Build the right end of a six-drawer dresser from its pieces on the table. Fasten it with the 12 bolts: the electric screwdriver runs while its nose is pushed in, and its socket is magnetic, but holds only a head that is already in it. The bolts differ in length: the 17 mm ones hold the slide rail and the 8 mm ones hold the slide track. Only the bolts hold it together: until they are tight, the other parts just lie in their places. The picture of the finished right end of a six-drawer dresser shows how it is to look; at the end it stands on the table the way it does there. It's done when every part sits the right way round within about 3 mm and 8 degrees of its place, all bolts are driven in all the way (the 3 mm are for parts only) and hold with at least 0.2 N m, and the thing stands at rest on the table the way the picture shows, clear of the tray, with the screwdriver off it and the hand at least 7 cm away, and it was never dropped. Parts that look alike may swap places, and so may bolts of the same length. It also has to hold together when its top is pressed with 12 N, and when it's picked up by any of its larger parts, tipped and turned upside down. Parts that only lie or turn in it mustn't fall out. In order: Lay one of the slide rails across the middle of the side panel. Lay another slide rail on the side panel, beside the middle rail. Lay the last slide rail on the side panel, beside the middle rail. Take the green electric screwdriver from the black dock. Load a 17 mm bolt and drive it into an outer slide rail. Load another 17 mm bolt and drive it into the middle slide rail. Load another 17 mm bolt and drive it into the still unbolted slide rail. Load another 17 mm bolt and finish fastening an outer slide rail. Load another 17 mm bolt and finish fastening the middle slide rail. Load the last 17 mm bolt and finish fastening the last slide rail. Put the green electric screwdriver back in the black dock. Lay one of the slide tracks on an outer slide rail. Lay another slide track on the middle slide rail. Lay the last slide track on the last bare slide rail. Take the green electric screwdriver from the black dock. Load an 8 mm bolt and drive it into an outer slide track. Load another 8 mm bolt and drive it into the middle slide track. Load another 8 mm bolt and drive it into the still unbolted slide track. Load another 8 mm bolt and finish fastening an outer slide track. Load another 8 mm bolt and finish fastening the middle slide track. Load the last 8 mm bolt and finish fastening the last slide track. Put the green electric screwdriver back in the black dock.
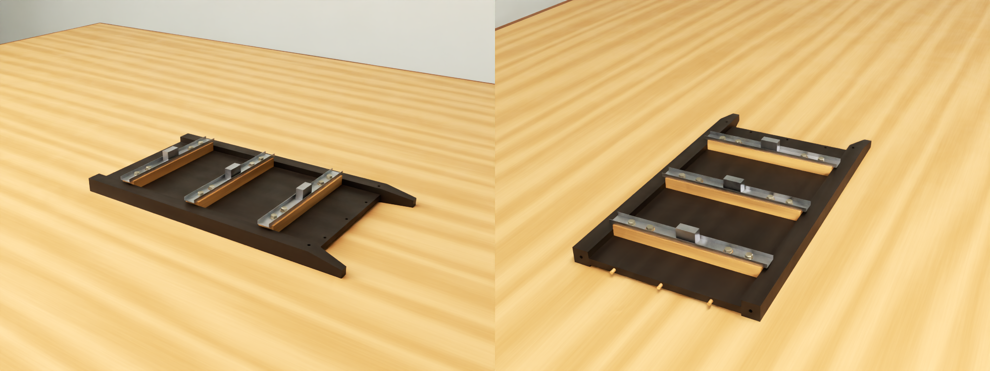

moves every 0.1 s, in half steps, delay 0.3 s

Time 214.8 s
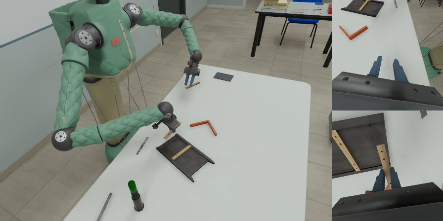C541 R491732468511597519431493572015e363681420 L523722575470576442426520564032e522658728

R495544494494502505500 L519528613549520469500
R498534501 L516530603546518471500
R498522501 L512534583539516476500
L505540554527510485500
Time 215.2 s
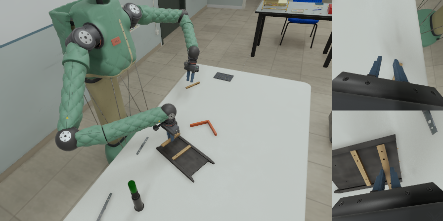C541 R488740460501600501435500576015e368681419 L528728598486596474439512578032e520648734

R500500500 L503542528515506494500
L500540510
R498498501 L499524498e510514483
L496512498
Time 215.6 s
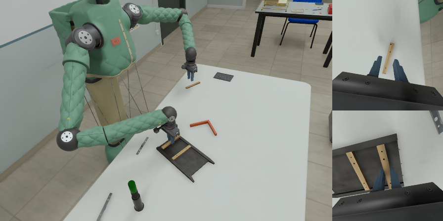C541 R488744460500600500435500576015e368683420 L531736613499600498448501585032e519647736

hold
hold
hold
hold
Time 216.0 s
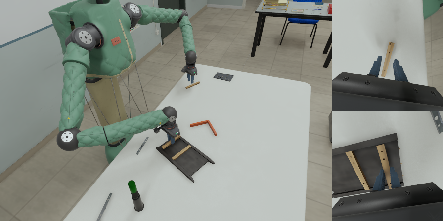C541 R489745460500600500435500576015e368683421 L531741613499600499448500586032e520649734

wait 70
R497500500
R495506494496500505500
R493514490492500509500
R498514494492500509500
R500510500
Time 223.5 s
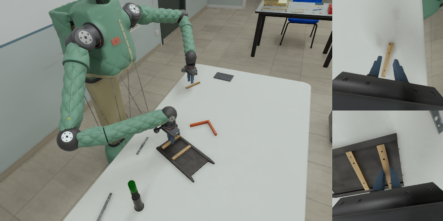C541 R489745460500600500435500576015e368683421 L531741613499600499448500586032e520649734

R501504504
R500502503
R500502503502500496500
R501502502505500494500
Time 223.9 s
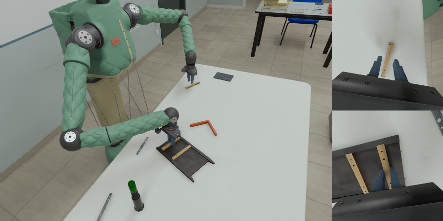C541 R488748459495600496435500576015e371684421 L531741613499600499448500586032e520649734

R500502500505500494500
R498504501505500494500
R498504501504500495500
R497504500502500496500
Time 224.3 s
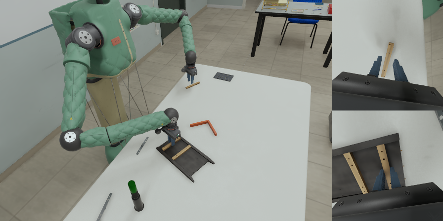C541 R489749460497600497435500576015e370684422 L531741613499600499448500586032e520649734

R499504498
hold
hold
hold
